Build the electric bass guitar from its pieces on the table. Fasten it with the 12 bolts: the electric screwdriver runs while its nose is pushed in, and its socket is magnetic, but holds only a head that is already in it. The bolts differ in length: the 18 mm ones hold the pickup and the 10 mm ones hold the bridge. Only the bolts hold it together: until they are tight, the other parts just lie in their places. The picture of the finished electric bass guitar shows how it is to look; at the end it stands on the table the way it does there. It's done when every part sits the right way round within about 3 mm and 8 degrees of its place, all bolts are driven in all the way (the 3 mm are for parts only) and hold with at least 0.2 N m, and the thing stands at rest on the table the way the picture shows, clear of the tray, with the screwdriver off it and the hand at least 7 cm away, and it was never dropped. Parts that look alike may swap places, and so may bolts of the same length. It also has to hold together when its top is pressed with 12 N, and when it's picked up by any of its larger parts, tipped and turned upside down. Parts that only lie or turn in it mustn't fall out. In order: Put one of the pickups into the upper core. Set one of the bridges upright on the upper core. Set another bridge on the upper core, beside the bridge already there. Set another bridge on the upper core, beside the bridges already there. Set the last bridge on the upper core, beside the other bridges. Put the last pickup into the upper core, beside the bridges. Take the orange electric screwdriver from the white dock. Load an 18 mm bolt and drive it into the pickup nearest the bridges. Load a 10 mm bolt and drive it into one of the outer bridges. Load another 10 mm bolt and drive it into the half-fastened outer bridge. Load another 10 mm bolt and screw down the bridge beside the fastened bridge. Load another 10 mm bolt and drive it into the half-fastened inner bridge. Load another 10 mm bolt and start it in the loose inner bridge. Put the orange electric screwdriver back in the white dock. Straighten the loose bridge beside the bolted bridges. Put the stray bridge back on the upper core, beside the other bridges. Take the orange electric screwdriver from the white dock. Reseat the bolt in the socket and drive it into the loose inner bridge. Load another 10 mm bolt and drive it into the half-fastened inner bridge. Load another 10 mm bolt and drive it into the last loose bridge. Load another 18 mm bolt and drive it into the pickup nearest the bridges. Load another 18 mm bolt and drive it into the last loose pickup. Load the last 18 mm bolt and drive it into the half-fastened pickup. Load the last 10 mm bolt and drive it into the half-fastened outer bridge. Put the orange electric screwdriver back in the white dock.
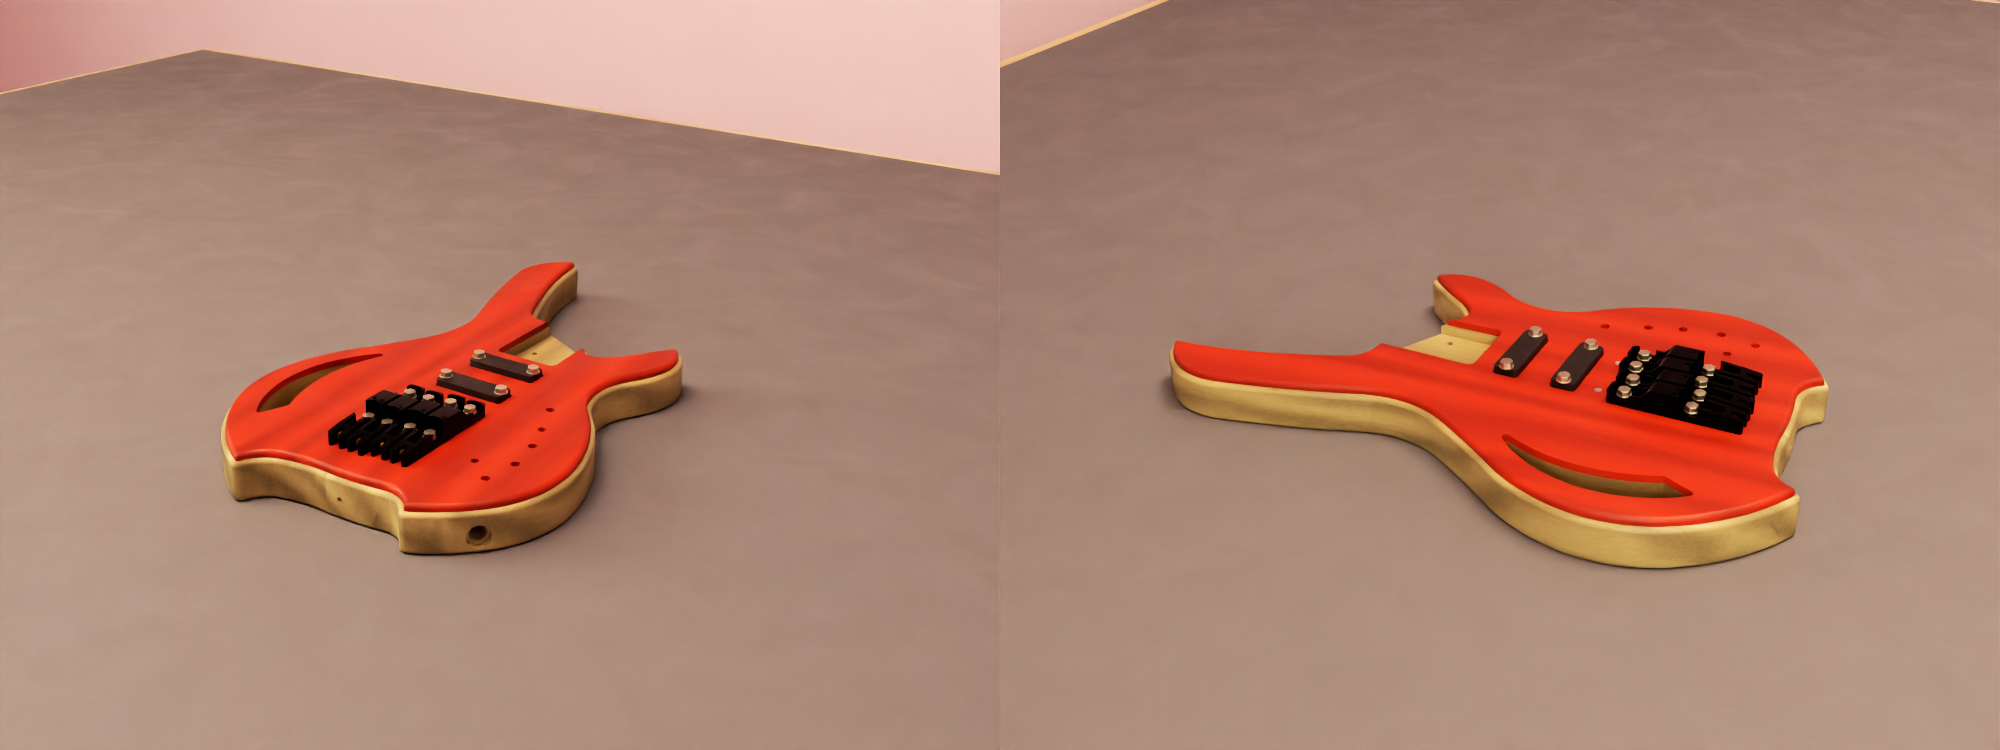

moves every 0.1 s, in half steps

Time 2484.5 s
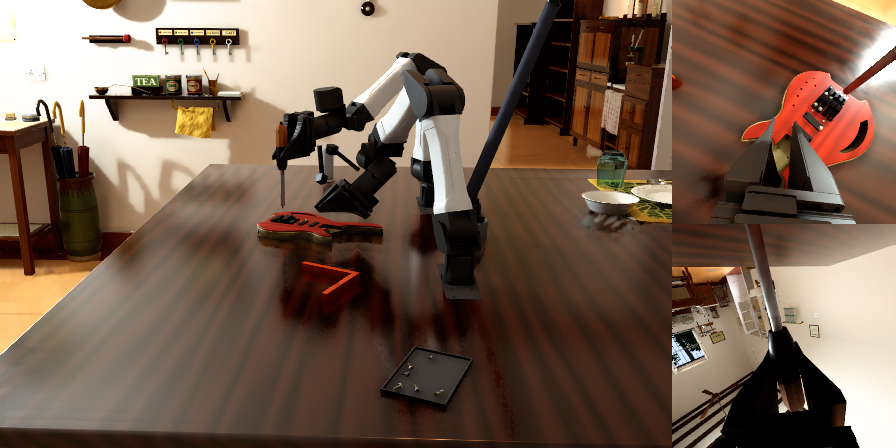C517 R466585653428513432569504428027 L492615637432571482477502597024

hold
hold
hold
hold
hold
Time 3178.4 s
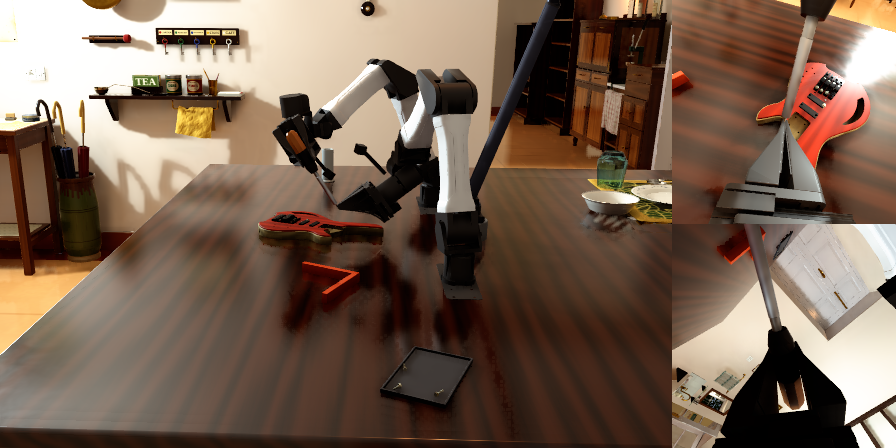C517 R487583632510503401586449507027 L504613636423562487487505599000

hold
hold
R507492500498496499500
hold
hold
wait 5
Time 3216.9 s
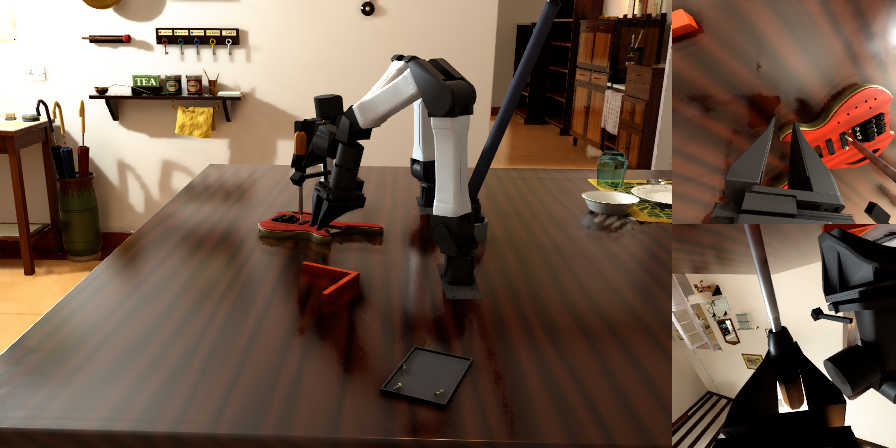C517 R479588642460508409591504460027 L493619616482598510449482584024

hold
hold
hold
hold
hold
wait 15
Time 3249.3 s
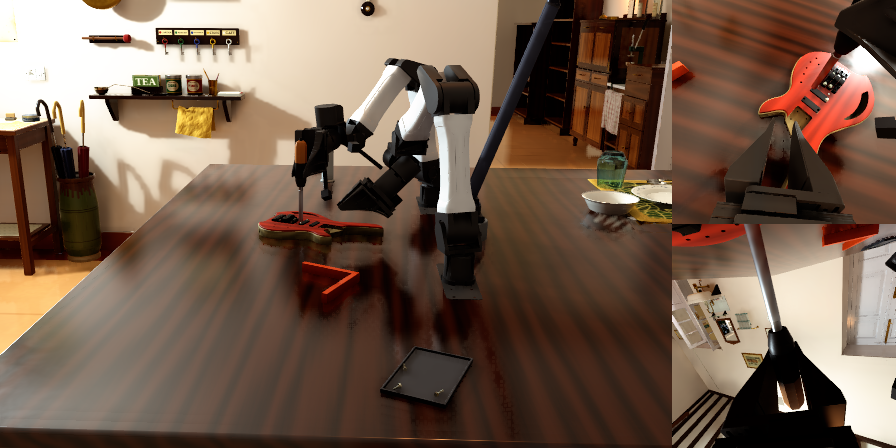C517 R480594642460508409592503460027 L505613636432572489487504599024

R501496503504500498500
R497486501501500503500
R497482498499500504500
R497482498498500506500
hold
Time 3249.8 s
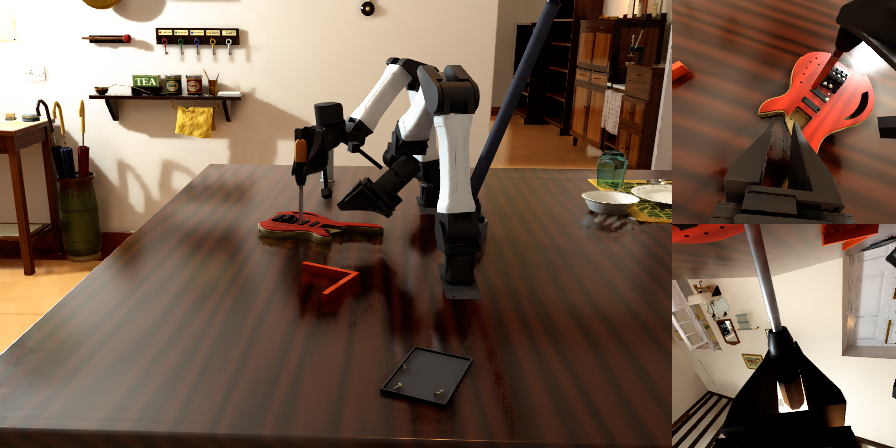C517 R480593642460508409592504460027 L505613636432572489487504599024

hold
hold
hold
hold
hold
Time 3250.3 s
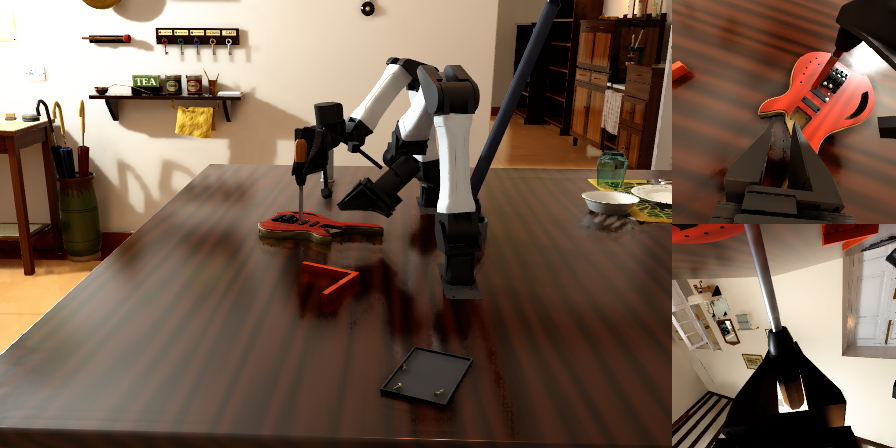C517 R480593642460508409592504460027 L505613636432572489487504599024

hold
hold
hold
hold
hold
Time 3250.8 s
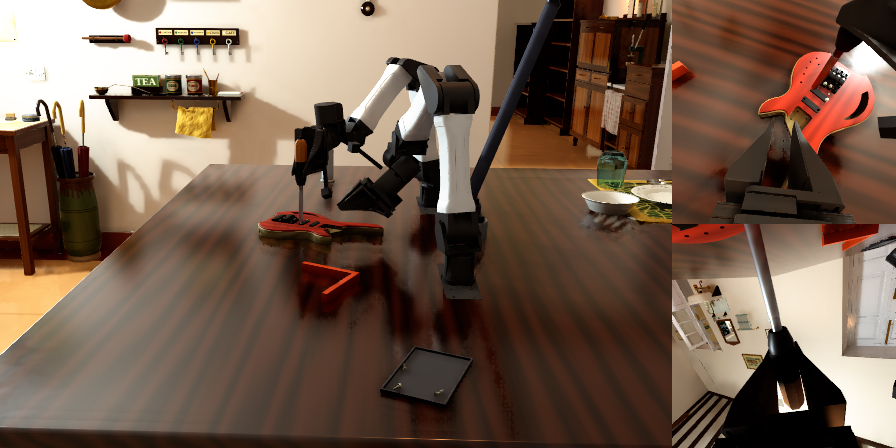C517 R480593642460508409592504460027 L505613636432572489487504599024

hold
hold
hold
hold
hold
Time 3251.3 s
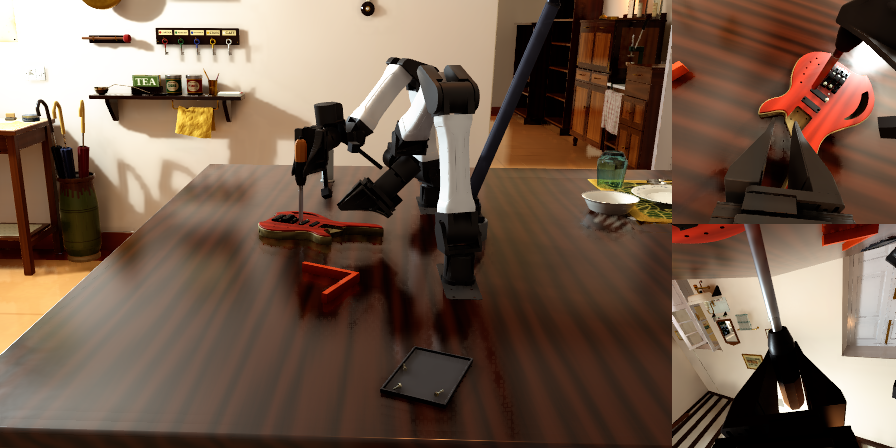C517 R480593642460508409592504460027 L505613636432572489487504599024

hold
hold
hold
hold
hold
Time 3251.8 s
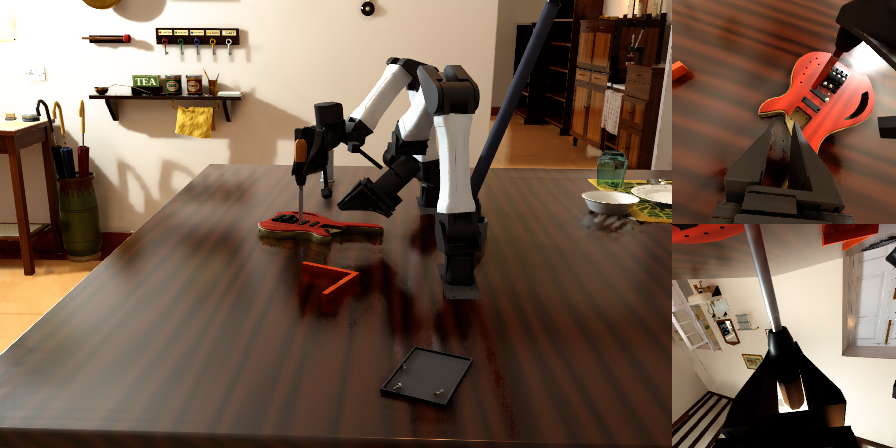C517 R480593642460508409592504460027 L505613636432572489487504599024

hold
hold
hold
hold
hold
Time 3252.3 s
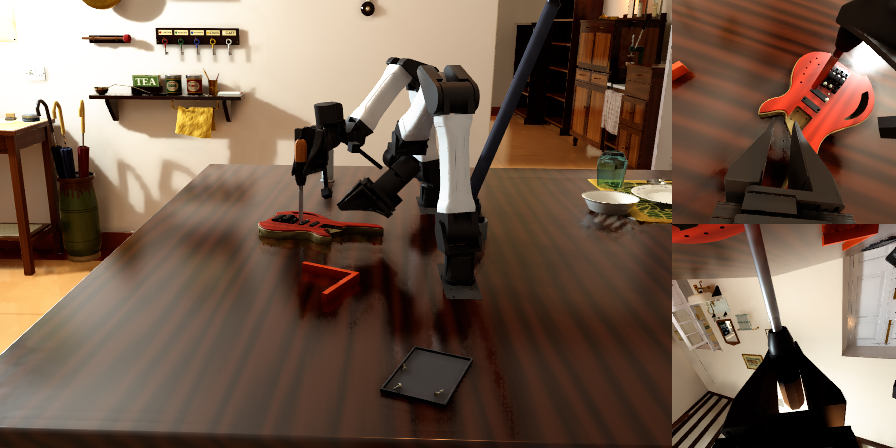C517 R480593642460508409592504460027 L505613636432572489487504599024

hold
hold
hold
hold
hold
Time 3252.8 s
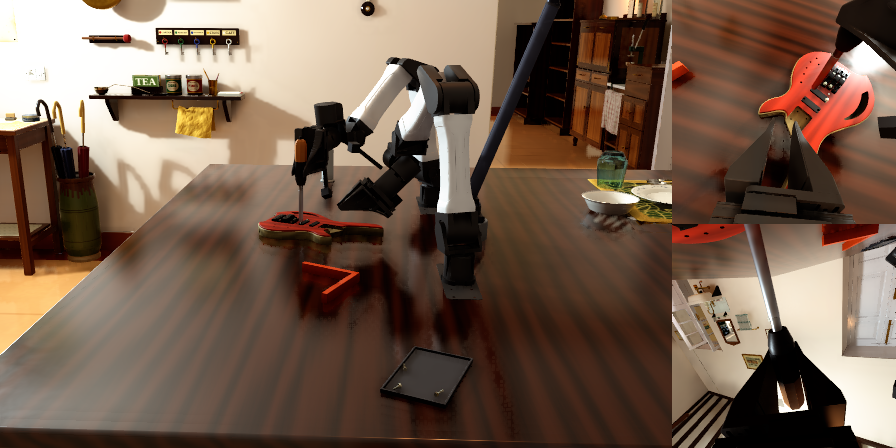C517 R480593642460508409592504460027 L505613636432572489487504599024

hold
hold
hold
hold
hold
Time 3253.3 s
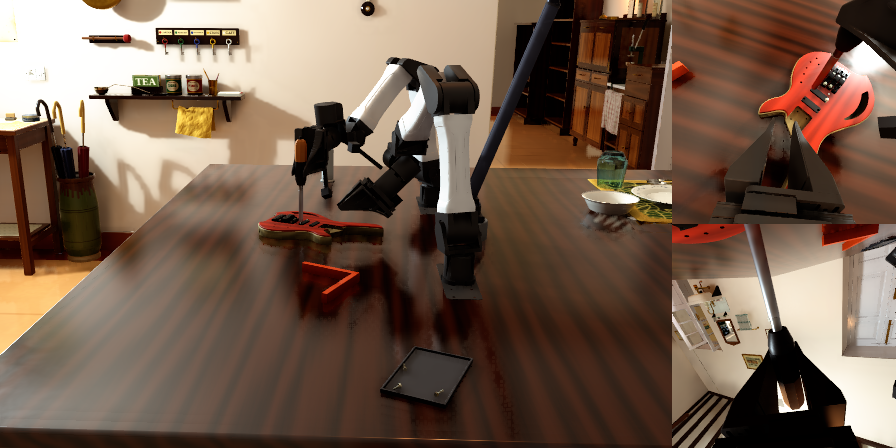C517 R480593642460508409592504460027 L505613636432572489487504599024

hold
hold
hold
hold
hold
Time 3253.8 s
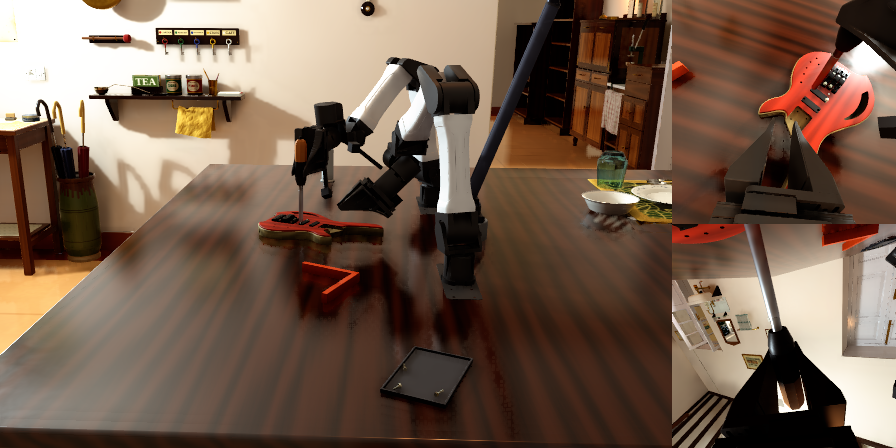C517 R480593642460508409592504460027 L505613636432572489487504599024

hold
hold
hold
hold
hold
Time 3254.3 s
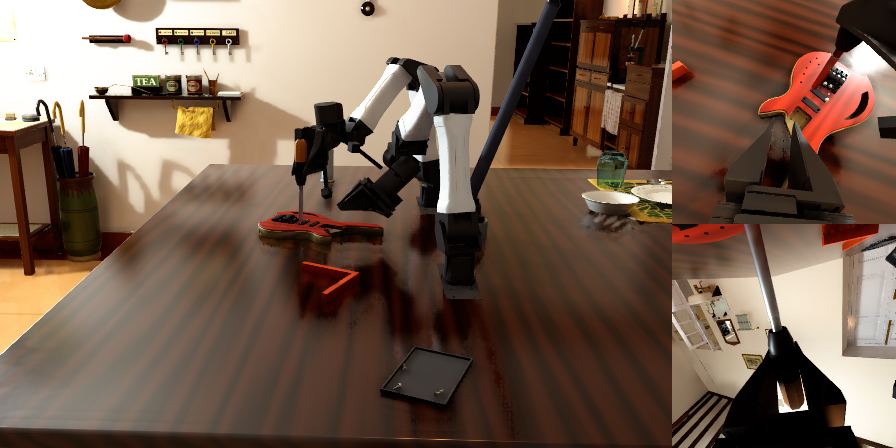C517 R480593642460508409592504460027 L505613636432572489487504599024

hold
hold
hold
hold
hold
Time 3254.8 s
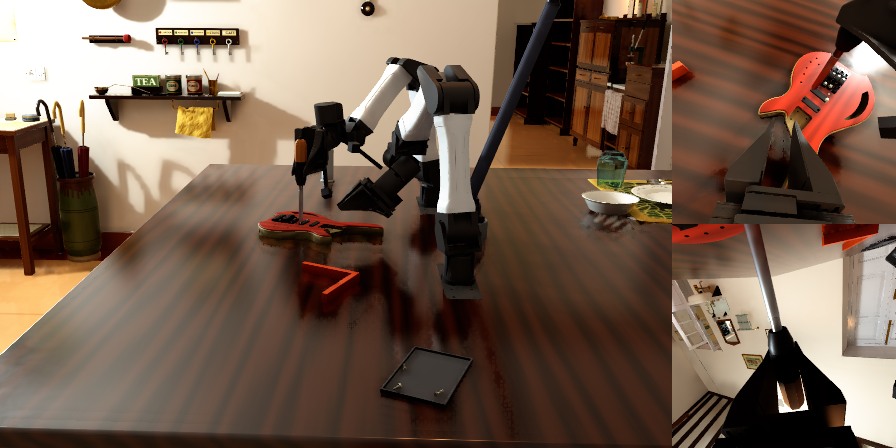C517 R480593642460508409592504460027 L505613636432572489487504599024

hold
hold
hold
hold
hold
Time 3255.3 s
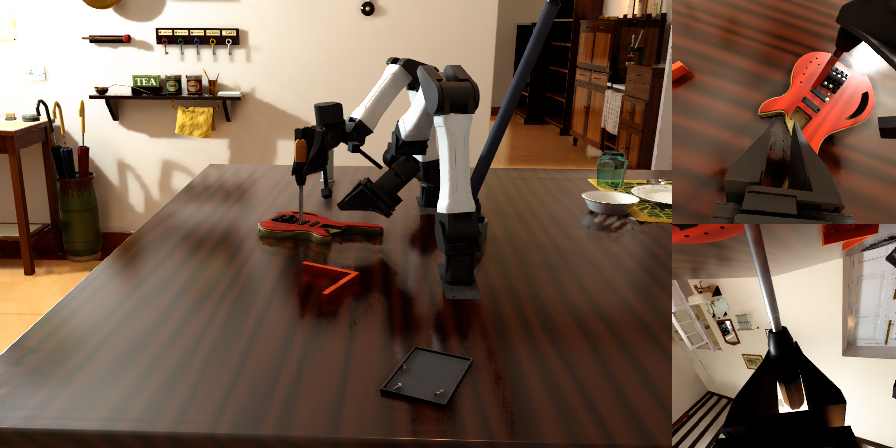C517 R480593642460508409592504460027 L505613636432572489487504599024

hold
hold
hold
hold
hold
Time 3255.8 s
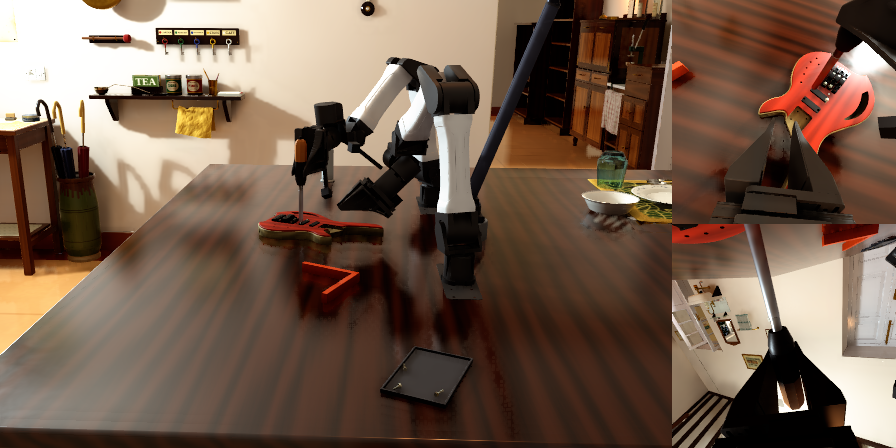C517 R480593642460508409592504460027 L505613636432572489487504599024

hold
hold
hold
hold
hold
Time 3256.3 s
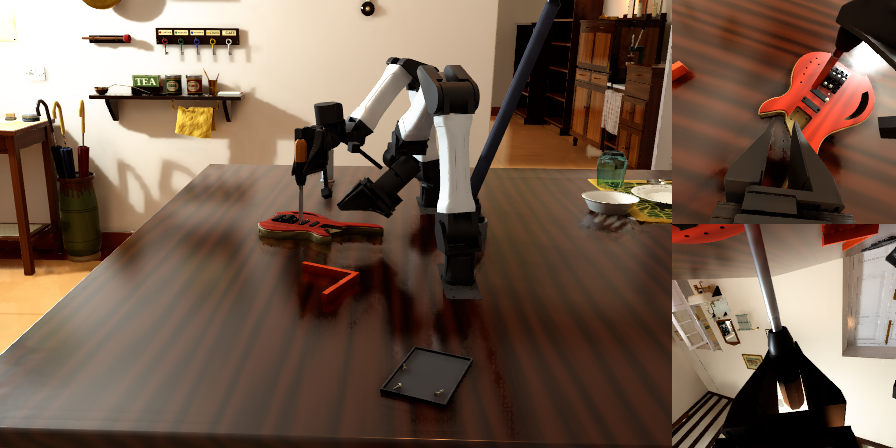C517 R480593642460508409592504460027 L505613636432572489487504599024

hold
hold
hold
hold
hold
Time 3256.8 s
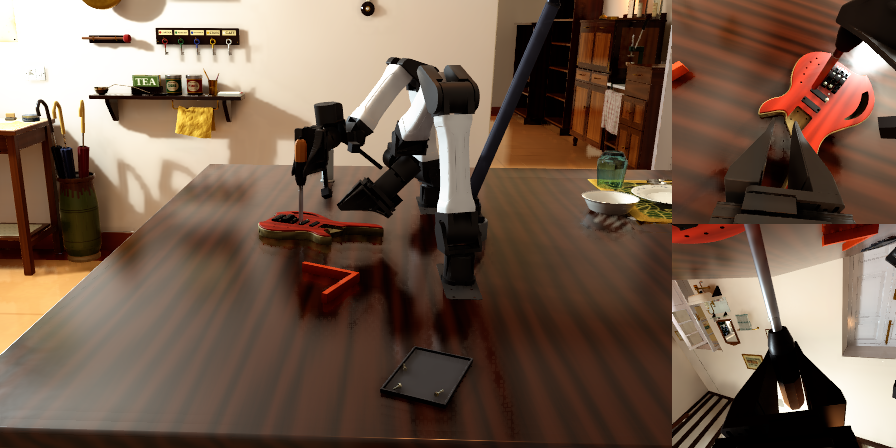C517 R480593642460508409592504460027 L505613636432572489487504599024

hold
hold
hold
hold
hold
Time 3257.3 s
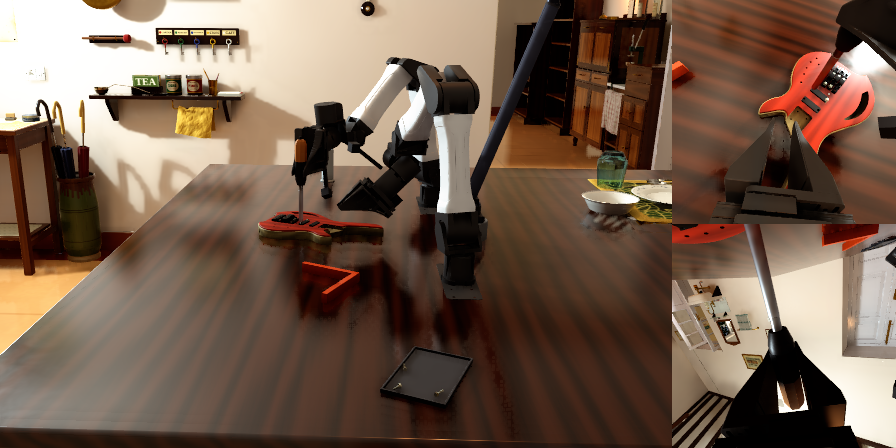C517 R480593642460508409592504460027 L505613636432572489487504599024

hold
hold
hold
hold
hold
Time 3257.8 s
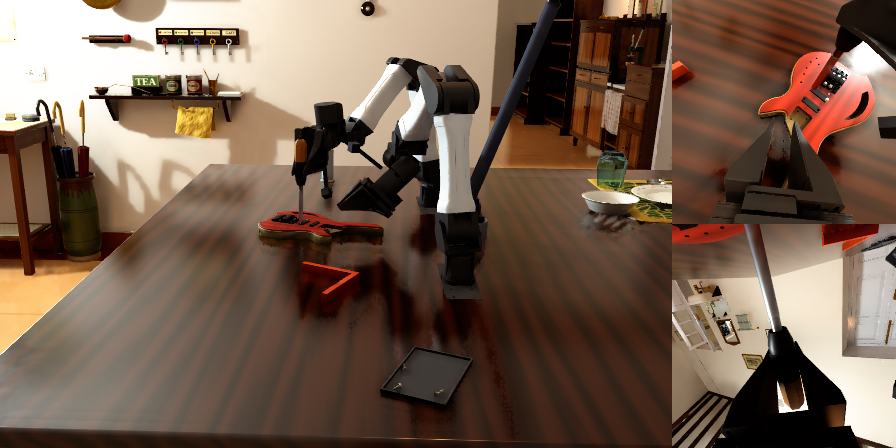C517 R480593642460508409592504460027 L505613636432572489487504599024

hold
hold
hold
hold
hold
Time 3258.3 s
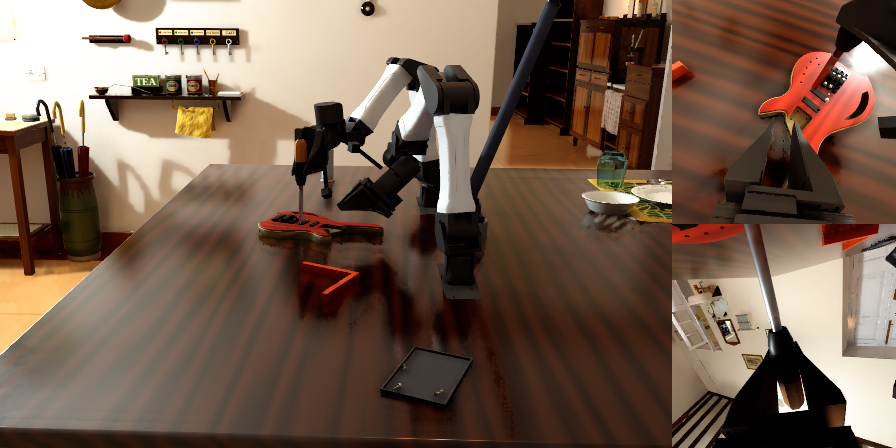C517 R480593642460508409592504460027 L505613636432572489487504599024

hold
hold
hold
R497484498498500506500
hold
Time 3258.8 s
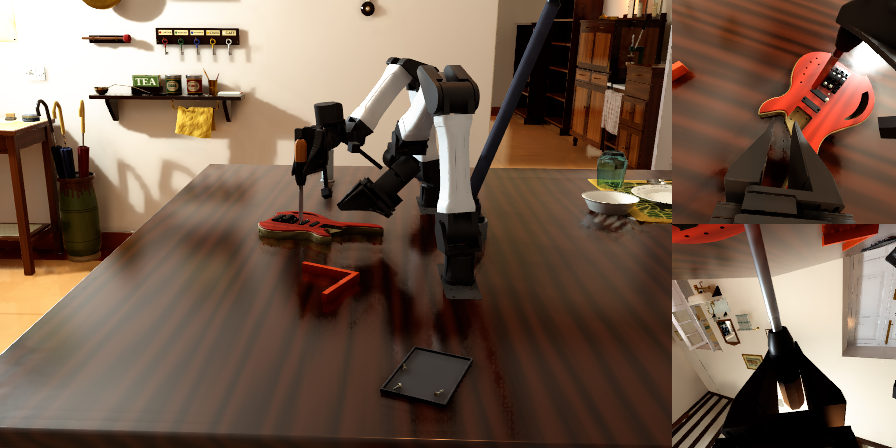C517 R480593642460508409592504460027 L505613636432572488487504599024

hold
hold
hold
hold
hold
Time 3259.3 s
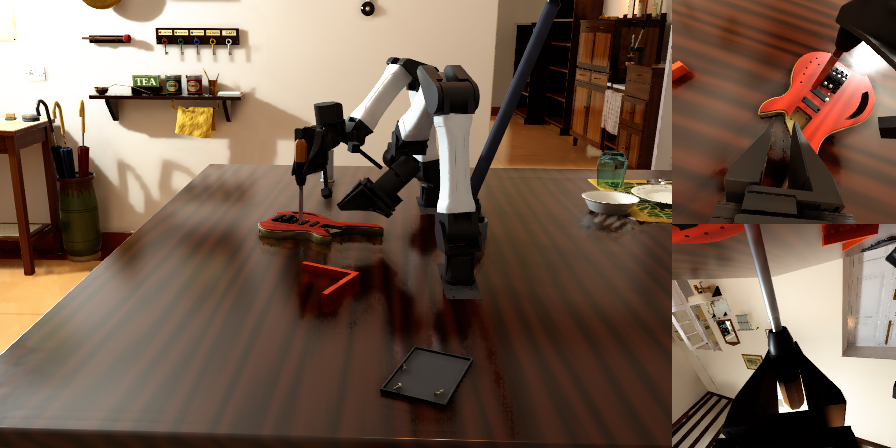C517 R480593642460508409592504460027 L505613636432572488487504599024

hold
hold
hold
hold
hold
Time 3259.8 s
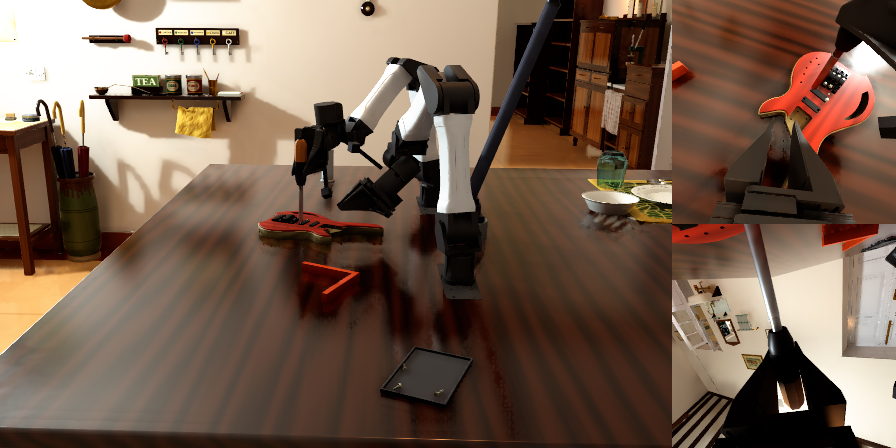C517 R480593642460508409592504460027 L505613636432572488487504599024

hold
hold
hold
hold
hold
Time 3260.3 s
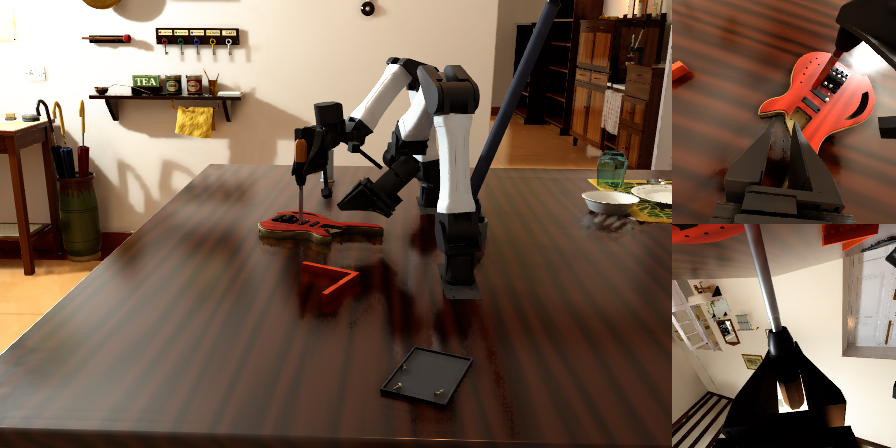C517 R480593642460508409592504460027 L505613636432572488487504599024

hold
L498504496503496495500
L500518486509492477500
L498532472517484454500
L492544455530474428500
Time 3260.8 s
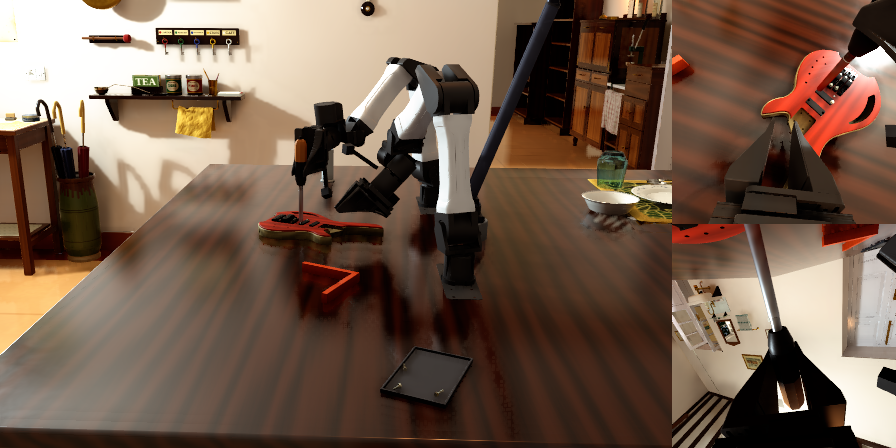C517 R480593642460508409592504460027 L503614633439578488482501598024

L484548443542466415500
L477544435554462411500
L474532436556464422500
L475520441550470442500
L482510459536478462500
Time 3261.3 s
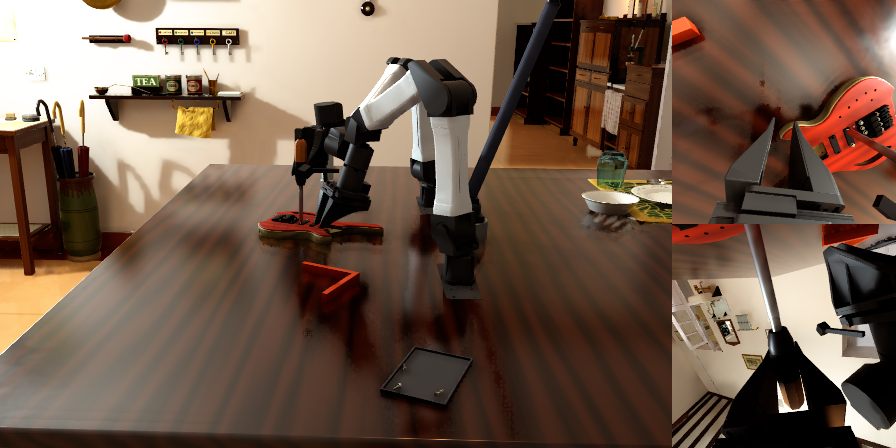C517 R480593642460508409592504460027 L494619618476597502453486587024

L492506480
L501502496
L505500503507502493500
hold
hold
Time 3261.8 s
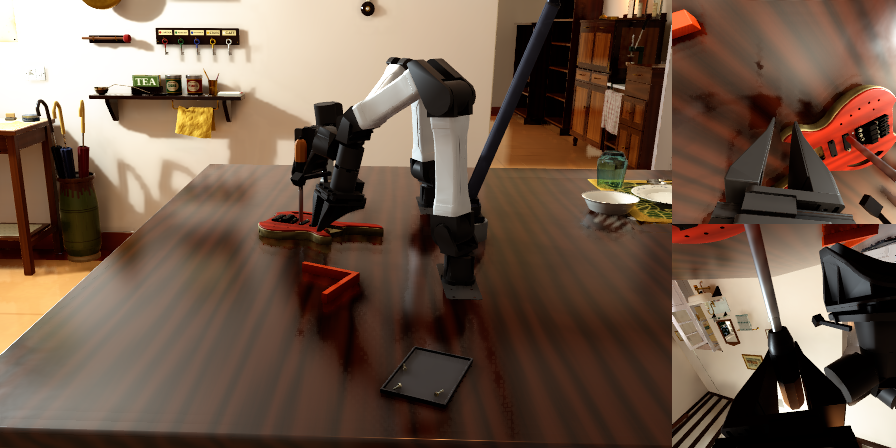C517 R480593642460508409592504460027 L493620616482598509449483584024

hold
hold
hold
hold
hold
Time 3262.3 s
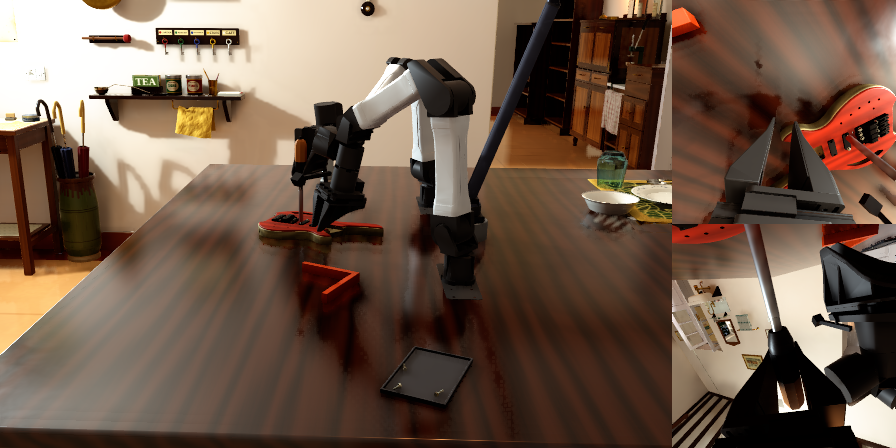C517 R480593642460508409592504460027 L493620616483598509449483584024

hold
hold
hold
hold
hold
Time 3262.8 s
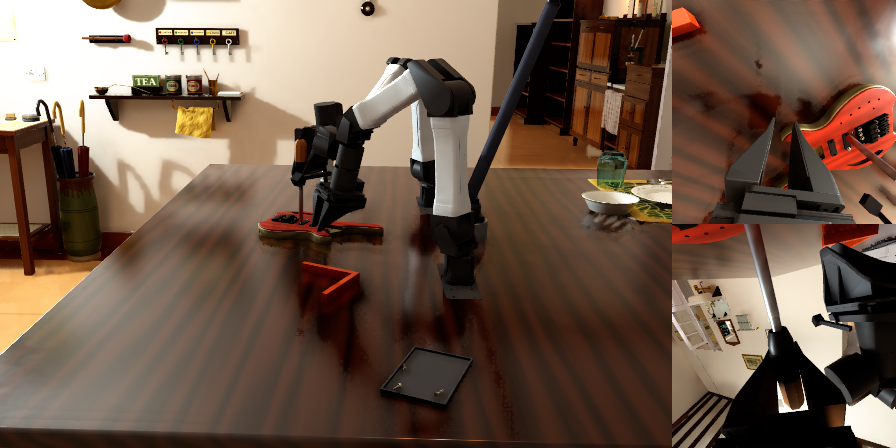C517 R480593642460508409592504460027 L493620616483598509449483584024

hold
hold
hold
hold
hold
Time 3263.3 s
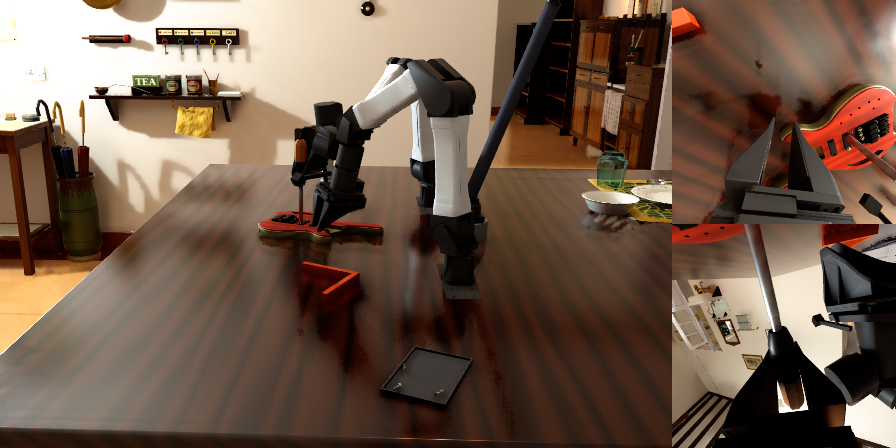C517 R480593642460508409592504460027 L493620616483598509449483584024

hold
hold
hold
hold
hold
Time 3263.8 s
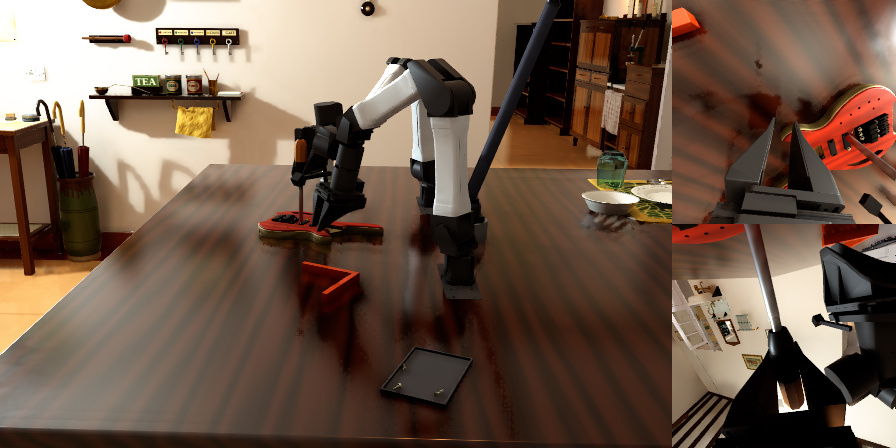C517 R480593642460508409592504460027 L493620616483598509449483584024

hold
hold
hold
hold
hold
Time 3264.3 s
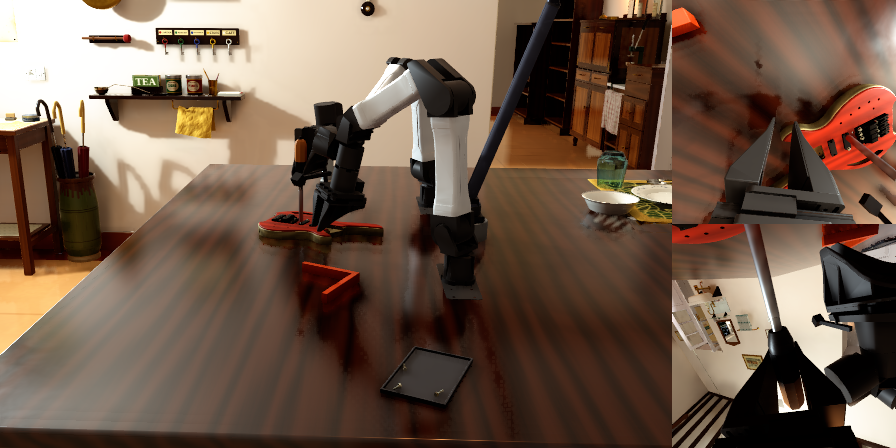C517 R480593642460508409592504460027 L493620616483598509449483584024

hold
hold
hold
hold
hold
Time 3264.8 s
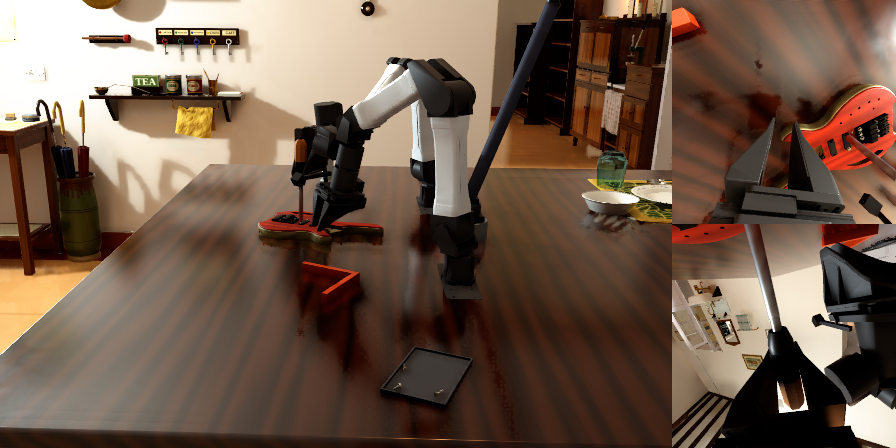C517 R480593642460508409592504460027 L493620616483598509449483584024

hold
hold
hold
hold
hold
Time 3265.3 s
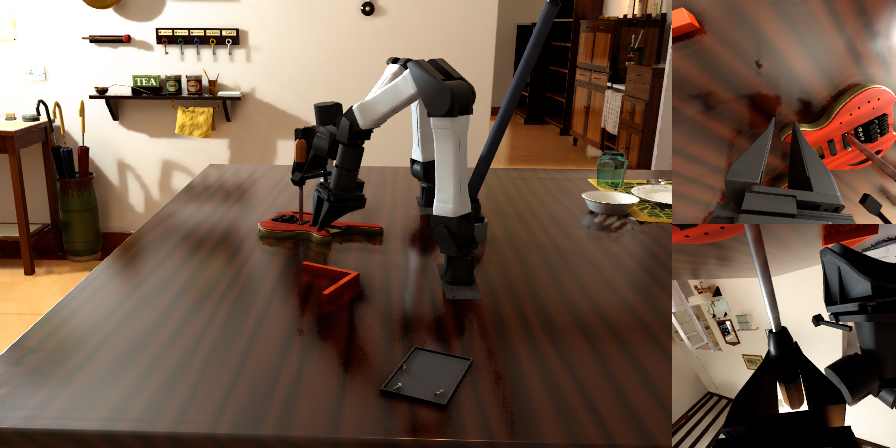C517 R480593642460508409592504460027 L493620616483598509449483584024

hold
hold
hold
hold
hold
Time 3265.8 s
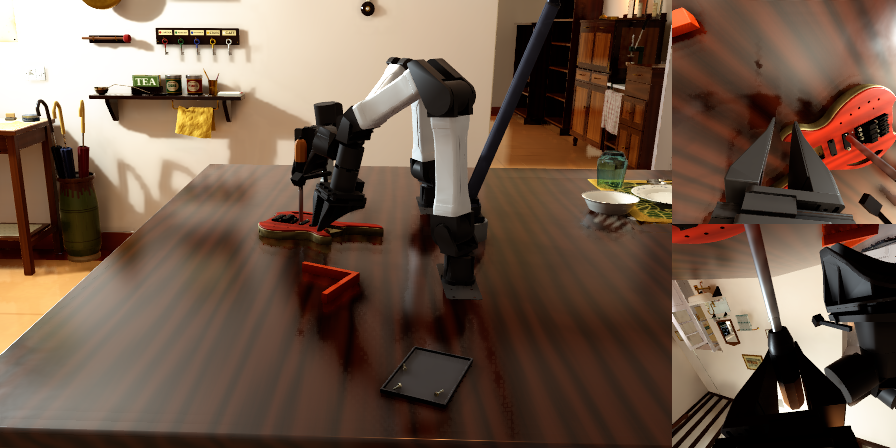C517 R480593642460508409592504460027 L493620616483598509449483584024

hold
hold
hold
hold
hold
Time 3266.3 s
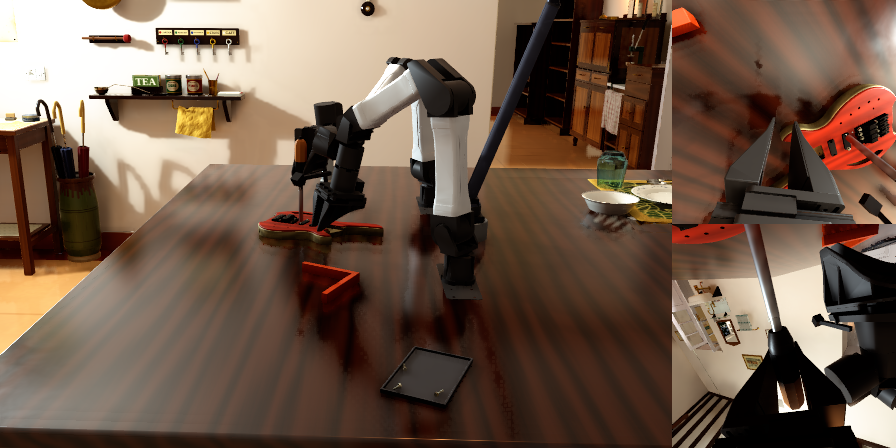C517 R480593642460508409592504460027 L493620616483598509449483584024

hold
hold
hold
hold
hold
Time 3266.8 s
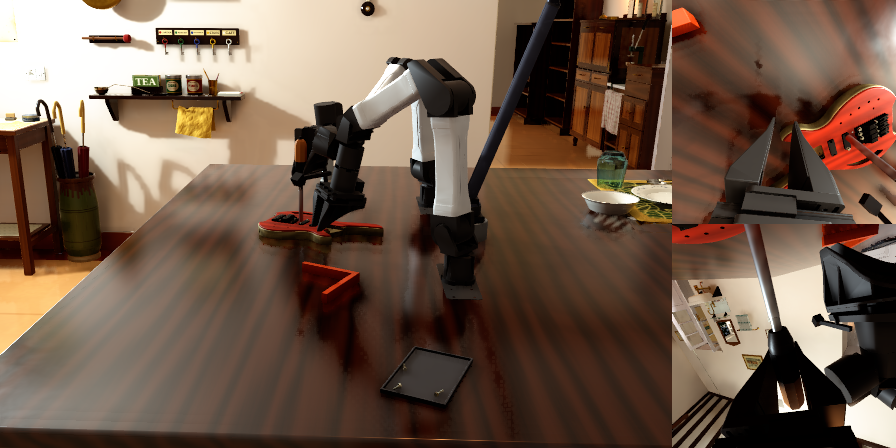C517 R480593642460508409592504460027 L493620616483598509449483584024

hold
hold
hold
hold
hold
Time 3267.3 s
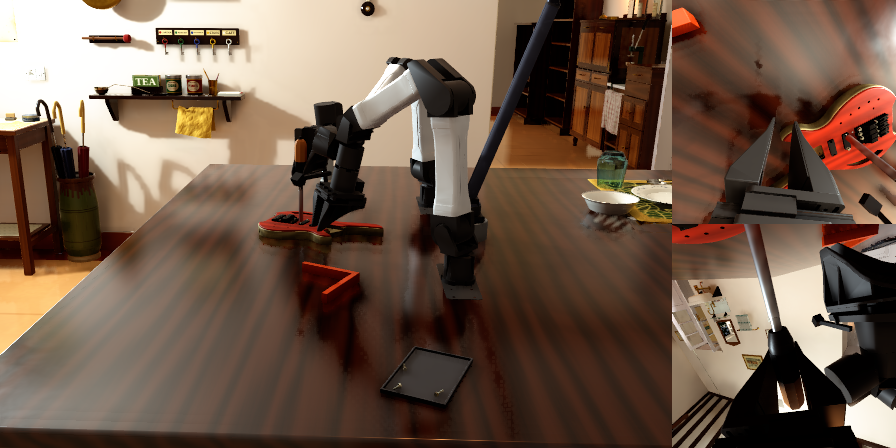C517 R480593642460508409592504460027 L493620616483598509449483584024

hold
hold
hold
hold
hold
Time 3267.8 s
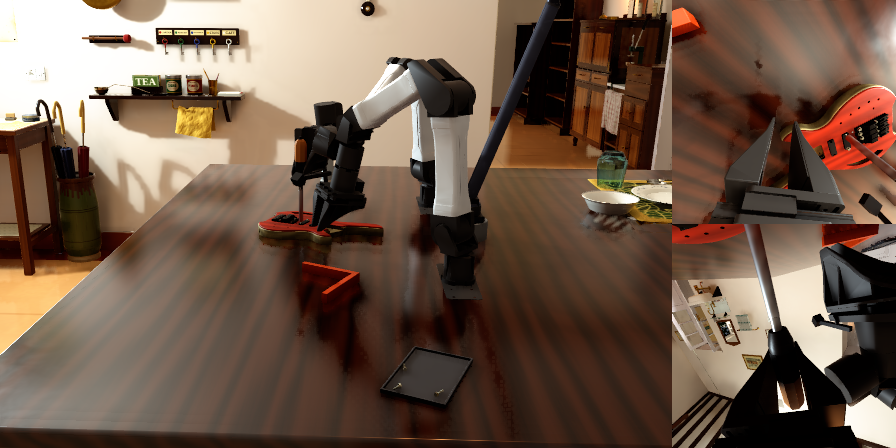C517 R480593642460508409592504460027 L493620616483598509449483584024

hold
hold
hold
hold
hold
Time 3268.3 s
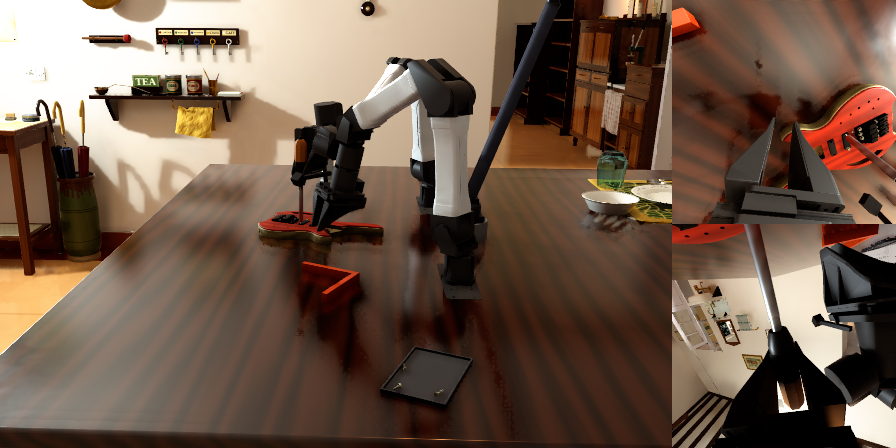C517 R480593642460508409592504460027 L493620616483598509449483584024

hold
hold
hold
hold
hold
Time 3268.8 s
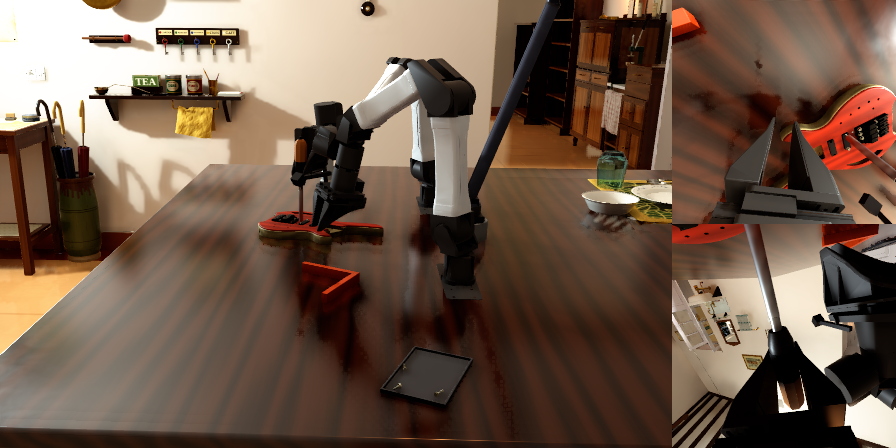C517 R480593642460508409592504460027 L493620616483598509449483584024

hold
hold
hold
hold
hold
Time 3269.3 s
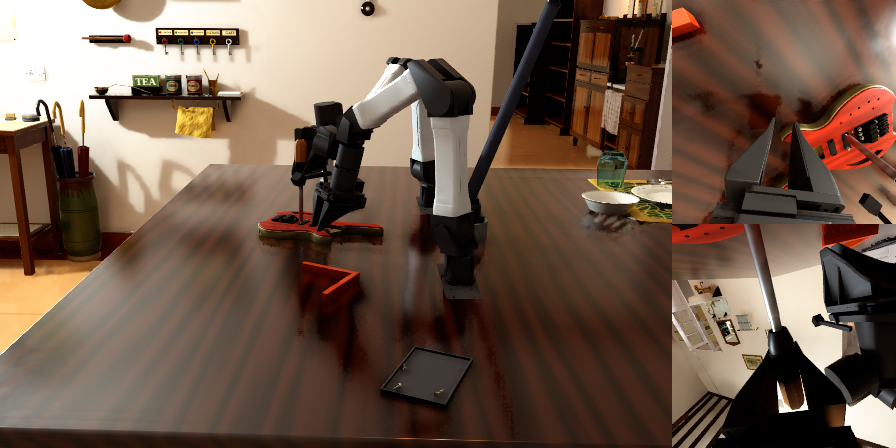C517 R480593642460508409592504460027 L493620616483598509449483584024

hold
hold
hold
hold
hold
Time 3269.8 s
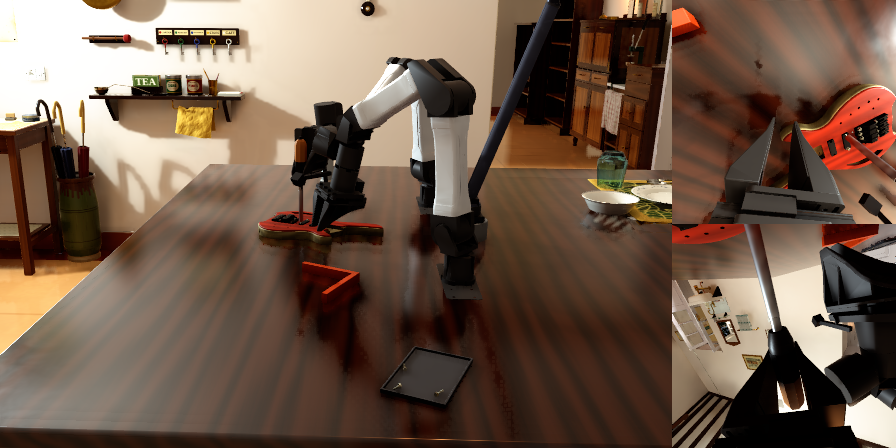C517 R480593642460508409592504460027 L493620616483598509449483584024

hold
hold
hold
hold
hold
hold
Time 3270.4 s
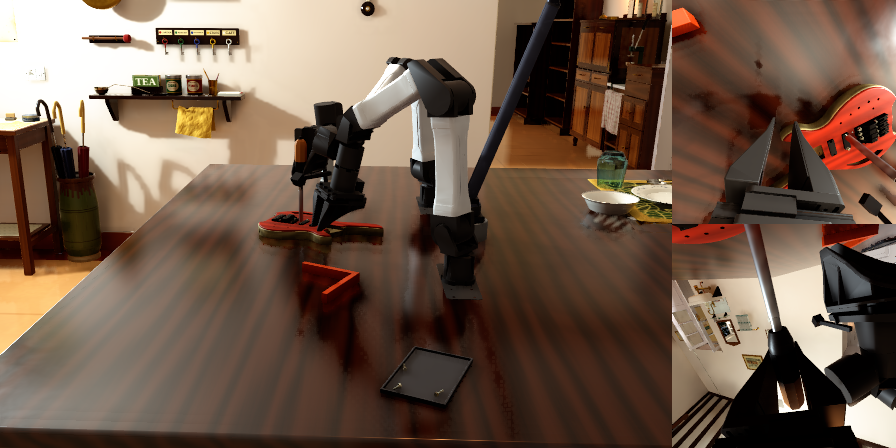C517 R480593642460508409592504460027 L493620616483598509449483584024

hold
hold
hold
hold
hold
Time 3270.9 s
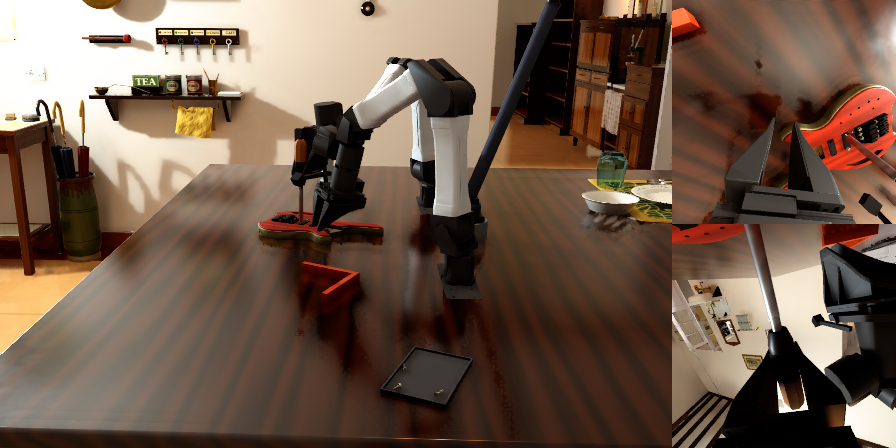C517 R480593642460508409592504460027 L493620616483598509449483584024

hold
hold
hold
hold
hold
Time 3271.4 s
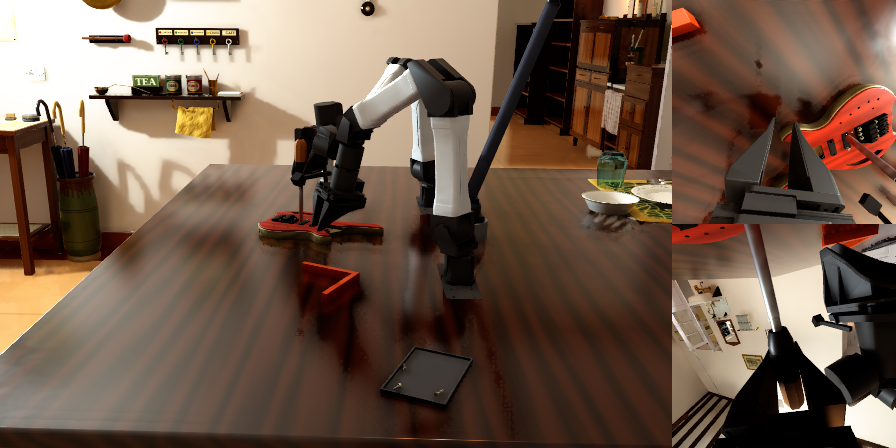C517 R480593642460508409592504460027 L493620616483598509449483584024

hold
hold
hold
hold
hold
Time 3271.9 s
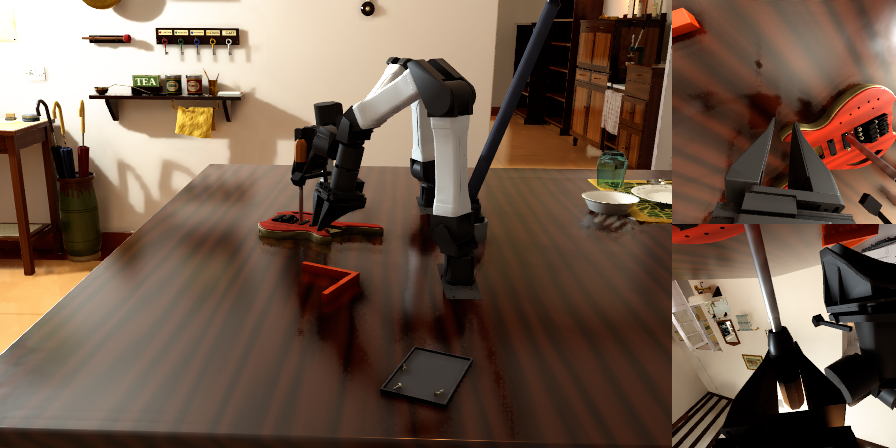C517 R480593642460508409592504460027 L493620616483598509449483584024

hold
hold
hold
hold
hold
